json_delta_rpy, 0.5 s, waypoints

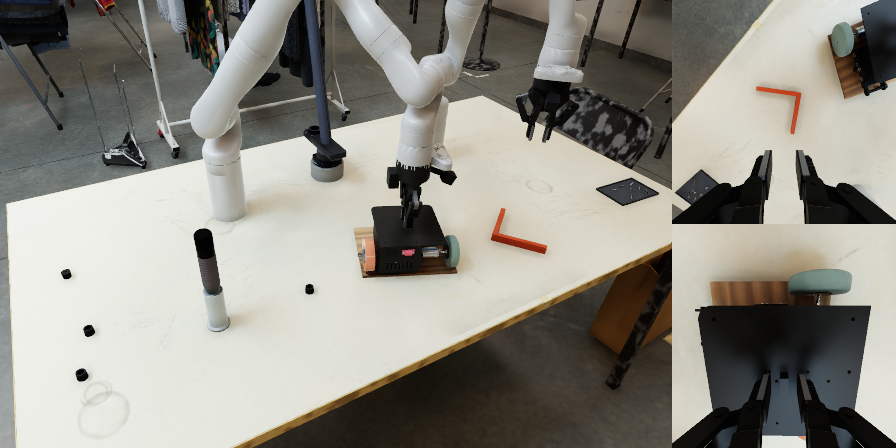R 431 -18 121, 0 0 -100, 91 -41 0, 26. L 488 283 291, 0 0 -100, -71 -70 0, 24. Camera 1190 -627 787, -71 39 -59, 48 88 1

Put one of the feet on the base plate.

{"right": {"position": {"x": -0.8, "y": -22.3, "z": 30.0}, "rotation": {"roll": 0.1, "pitch": -0.1, "yaw": -5.0}}, "left": {"position": {"x": 0.3, "y": -0.5, "z": 0.0}, "rotation": {"roll": 0.0, "pitch": 0.1, "yaw": 0.0}}}
